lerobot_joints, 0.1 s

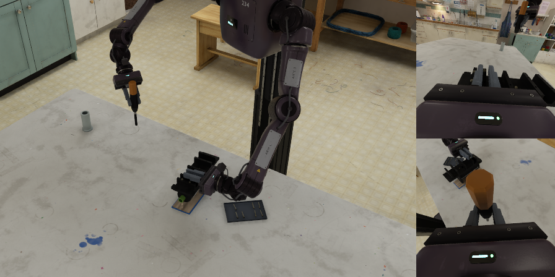R joints 50 69 -76 93 -38 26 37, 487 -220 239, 19 74 -65, 97 -25 0, 28. L joints 28 25 -35 25 -70 53 157, 501 160 126, 42 -91 -6, -91 -42 3, 12. Torso joints 890. Base. Camera 1302 1258 1332, -50 -62 -61, -78 62 1
{"right_j1.pos": 50.1, "right_j2.pos": 68.8, "right_j3.pos": -75.9, "right_j4.pos": 93.3, "right_j5.pos": -38.3, "right_j6.pos": 26.2, "right_j7.pos": 37.5, "right_grip.pos": 25, "left_j1.pos": 28.3, "left_j2.pos": 24.8, "left_j3.pos": -35.5, "left_j4.pos": 25.1, "left_j5.pos": -69.8, "left_j6.pos": 53.3, "left_j7.pos": 157.2, "left_grip.pos": 11, "t1.pos": 889.5, "forward.pos": 0.0, "left.pos": 0.0, "turn_left.pos": 0.0}

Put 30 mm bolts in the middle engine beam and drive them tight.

{"right_j1.pos": 50.1, "right_j2.pos": 68.8, "right_j3.pos": -75.8, "right_j4.pos": 93.3, "right_j5.pos": -38.3, "right_j6.pos": 26.4, "right_j7.pos": 37.6, "right_grip.pos": 0, "left_j1.pos": 28.3, "left_j2.pos": 24.8, "left_j3.pos": -35.4, "left_j4.pos": 25.1, "left_j5.pos": -69.8, "left_j6.pos": 53.3, "left_j7.pos": 157.2, "left_grip.pos": 11, "t1.pos": 889.6, "forward.pos": 0.0, "left.pos": 0.1, "turn_left.pos": 0.0}
